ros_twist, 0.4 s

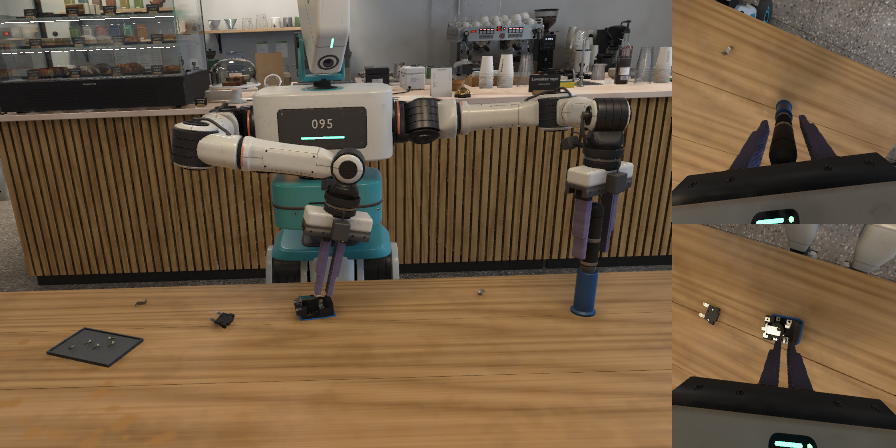R 395 3 66, 1 -23 -97, -21 95 -22, 12. L 393 529 138, 0 0 -100, -50 86 0, 56. Base. Camera 1406 72 552, -94 -4 -33, -3 100 -4

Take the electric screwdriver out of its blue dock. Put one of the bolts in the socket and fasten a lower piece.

right_twist: {linear: {x: 0.002, y: -0.002, z: 0.017}, angular: {x: 0.00, y: 0.00, z: 0.00}}
right_gripper: {position: 0.012}
left_twist: {linear: {x: 0.000, y: 0.000, z: 0.000}, angular: {x: 0.00, y: 0.00, z: 0.00}}
left_gripper: {position: 0.056}
cmd_vel: {linear: {x: 0.000, y: 0.000}, angular: {z: 0.000}}
